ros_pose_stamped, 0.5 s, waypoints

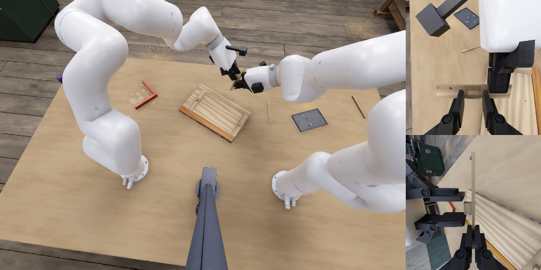R 447 -91 156, 23 73 -64, -20 -61 -77, 4. L 501 -61 166, -20 -61 -77, -95 31 0, 30. Camera -100 7 785, 41 5 -91, 12 -99 0
right_pose: {position: {x: 0.4473, y: -0.0913, z: 0.1558}, orientation: {x: -0.894, y: 0.143, z: -0.064, w: 0.419}}
right_gripper: {position: 0.0038}
left_pose: {position: {x: 0.5015, y: -0.0607, z: 0.1664}, orientation: {x: 0.551, y: -0.762, z: 0.199, w: 0.275}}
left_gripper: {position: 0.0300}

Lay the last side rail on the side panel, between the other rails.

right_pose: {position: {x: 0.4473, y: -0.0915, z: 0.1559}, orientation: {x: -0.894, y: 0.143, z: -0.064, w: 0.419}}
right_gripper: {position: 0.0000}
left_pose: {position: {x: 0.5004, y: -0.0651, z: 0.1617}, orientation: {x: 0.551, y: -0.763, z: 0.200, w: 0.274}}
left_gripper: {position: 0.0000}
